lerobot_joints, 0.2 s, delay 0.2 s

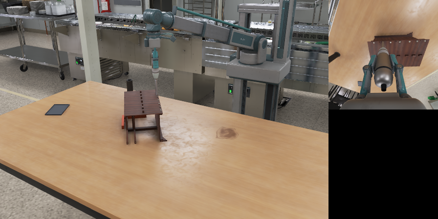R joints 15 107 208 208 1 -108 36, 856 -212 317, 0 1 -100, 77 64 1, 34. Torso joints 555. Base. Camera 2148 689 763, -76 -51 -40, -54 84 -3
{"j1.pos": 15.0, "j2.pos": 107.2, "j3.pos": 207.8, "j4.pos": 207.8, "j5.pos": 1.1, "j6.pos": -107.7, "j7.pos": 35.8, "grip.pos": 35, "t1.pos": 555.0, "forward.pos": 0.0, "left.pos": 0.0, "turn_left.pos": 0.0}

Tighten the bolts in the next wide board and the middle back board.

{"j1.pos": 13.2, "j2.pos": 107.2, "j3.pos": 209.7, "j4.pos": 209.7, "j5.pos": -2.7, "j6.pos": -108.4, "j7.pos": 36.4, "grip.pos": 0, "t1.pos": 554.6, "forward.pos": 0.0, "left.pos": 0.0, "turn_left.pos": 0.0}
